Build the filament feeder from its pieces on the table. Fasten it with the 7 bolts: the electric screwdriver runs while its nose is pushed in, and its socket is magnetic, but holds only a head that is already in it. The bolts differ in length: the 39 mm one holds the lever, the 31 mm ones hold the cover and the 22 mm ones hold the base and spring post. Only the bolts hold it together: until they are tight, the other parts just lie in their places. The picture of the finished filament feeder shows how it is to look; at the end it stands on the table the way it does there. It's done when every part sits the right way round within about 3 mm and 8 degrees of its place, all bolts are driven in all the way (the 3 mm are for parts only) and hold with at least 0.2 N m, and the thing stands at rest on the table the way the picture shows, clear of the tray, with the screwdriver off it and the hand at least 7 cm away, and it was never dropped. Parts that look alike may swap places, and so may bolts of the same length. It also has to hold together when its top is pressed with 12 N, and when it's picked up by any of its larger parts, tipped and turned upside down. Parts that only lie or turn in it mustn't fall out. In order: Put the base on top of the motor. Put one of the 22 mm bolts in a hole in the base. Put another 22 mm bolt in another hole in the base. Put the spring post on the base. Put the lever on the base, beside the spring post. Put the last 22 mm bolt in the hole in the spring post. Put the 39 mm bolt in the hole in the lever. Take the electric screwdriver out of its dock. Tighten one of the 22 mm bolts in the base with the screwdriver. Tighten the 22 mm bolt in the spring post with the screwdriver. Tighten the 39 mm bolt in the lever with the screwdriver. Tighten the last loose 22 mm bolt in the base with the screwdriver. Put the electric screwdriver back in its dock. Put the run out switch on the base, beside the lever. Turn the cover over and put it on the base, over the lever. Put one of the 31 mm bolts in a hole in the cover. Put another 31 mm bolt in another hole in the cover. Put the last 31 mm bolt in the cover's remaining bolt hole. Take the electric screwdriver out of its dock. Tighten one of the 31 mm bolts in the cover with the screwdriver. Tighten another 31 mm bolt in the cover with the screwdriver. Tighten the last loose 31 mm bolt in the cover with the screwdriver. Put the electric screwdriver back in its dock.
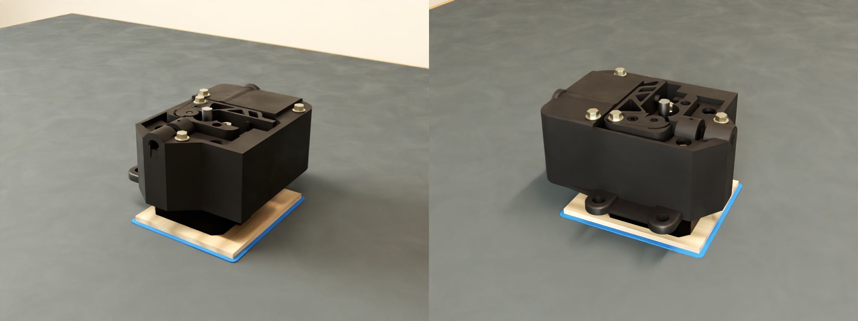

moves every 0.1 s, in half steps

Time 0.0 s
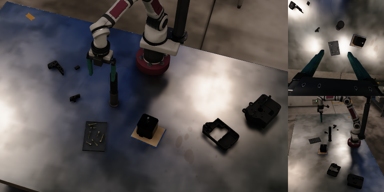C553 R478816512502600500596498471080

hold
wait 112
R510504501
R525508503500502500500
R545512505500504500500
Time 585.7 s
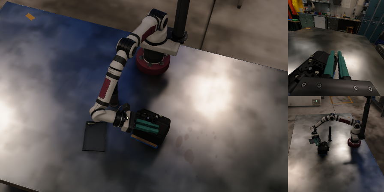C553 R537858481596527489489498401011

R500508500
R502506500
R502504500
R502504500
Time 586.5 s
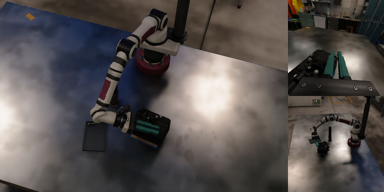C553 R538860480596527489489498401011

R500502500
R500502500
R500502500
hold
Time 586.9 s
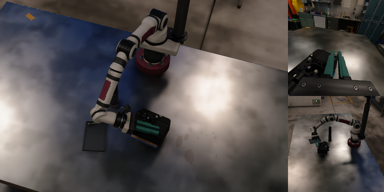C553 R538860480596527489489498401011

hold
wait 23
R498500500500500498500
R498502500
R498502500498500496500
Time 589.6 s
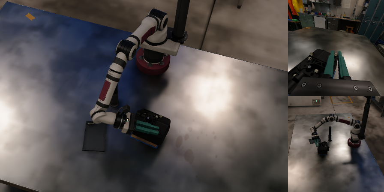C553 R538860480596526489489498401011

R500502500498500496500
R500504500
R498504502500500498500
R498506502
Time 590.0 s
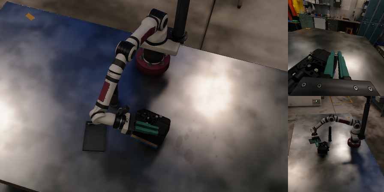C553 R538861481596524488489497401011

R500508500
R500510500
R500512500500500500500
hold
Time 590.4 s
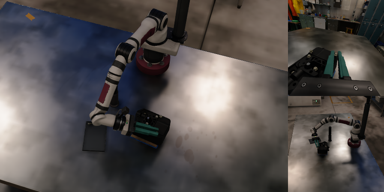C553 R538863481597523489489497401011

R500504500
hold
R500502500
R500502500
